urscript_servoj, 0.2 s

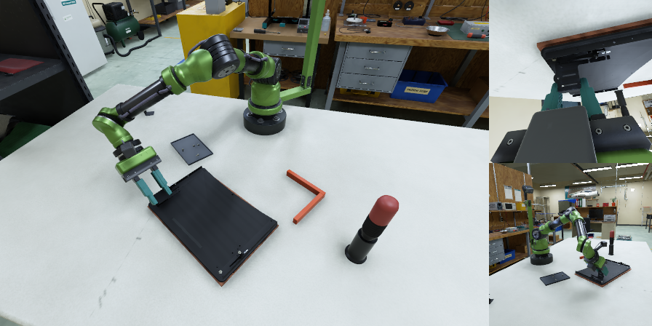R joints 51 61 -50 78 45 111 10, 225 -462 62, 63 21 -75, -31 95 1, 32. Camera 678 -441 542, -65 33 -69, 47 88 -2
servoj([0.8910, 1.0705, -0.8797, 1.3654, 0.7808, 1.9397, 0.1703])
rq_move(169)

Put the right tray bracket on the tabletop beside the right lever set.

servoj([0.8922, 1.0759, -0.8773, 1.3659, 0.7865, 1.9352, 0.1686])
rq_move(184)
